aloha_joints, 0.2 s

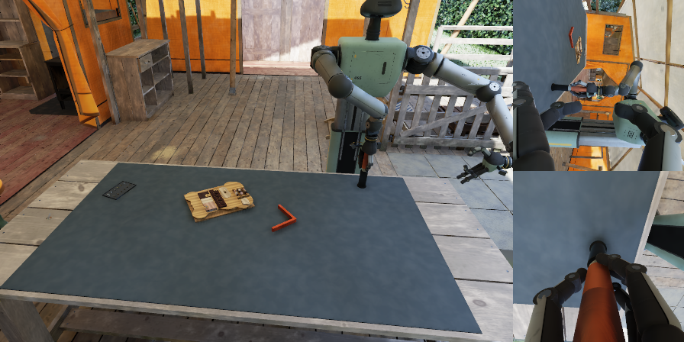R joints 86 -5 -124 114 -60 -16 16, 283 25 126, 0 0 -100, -99 -16 0, 31, tips 0 -25 145, 23 6 147, 0 24 147, -23 7 147. L joints 48 67 -91 56 -2 101 -135, 449 409 269, -1 -100 0, 0 0 100, 43, tips 0 31 129, 23 -100 131, 0 -30 130, -23 -102 129. Torso joints 865. Base. Camera 1807 -403 987, -85 -8 -52, -9 100 0
[0.844, 1.161, -1.594, 0.971, -0.035, 1.763, -2.354, 0.34, 0.000, 0.031, 0.129, 0.023, -0.100, 0.131, 0.000, -0.030, 0.130, -0.023, -0.102, 0.129, 1.505, -0.080, -2.169, 1.986, -1.042, -0.288, 0.274, 0.25, 0.000, -0.025, 0.145, 0.023, 0.006, 0.147, 0.000, 0.024, 0.147, -0.023, 0.007, 0.147, 0.865, 0.000, 0.000, 0.000]

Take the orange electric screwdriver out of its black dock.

[0.844, 1.162, -1.595, 0.973, -0.035, 1.762, -2.354, 0.35, 0.000, 0.032, 0.129, 0.023, -0.103, 0.128, 0.000, -0.030, 0.130, -0.023, -0.102, 0.129, 1.506, -0.079, -2.169, 1.989, -1.043, -0.288, 0.275, 0.10, 0.000, 0.007, 0.130, 0.023, -0.011, 0.138, 0.000, 0.006, 0.141, -0.023, -0.008, 0.139, 0.865, 0.000, 0.000, 0.000]
